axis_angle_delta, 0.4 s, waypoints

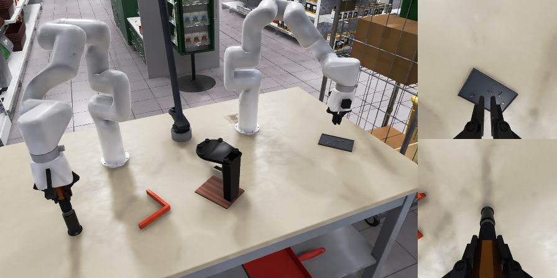R 421 -513 174, 0 0 -100, -6 -100 0, 30. L 304 663 109, -1 -1 -100, 28 96 -1, 10. Camera 1282 -328 856, -78 29 -55, 36 93 -3

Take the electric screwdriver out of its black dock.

right position: 0.0 0.0 0.1; rotation: -0.74 -0.35 -0.57 0.1; gripper: 2.0
left position: -0.1 0.1 -0.6; rotation: 0.75 -0.60 0.29 0.5; gripper: 1.0
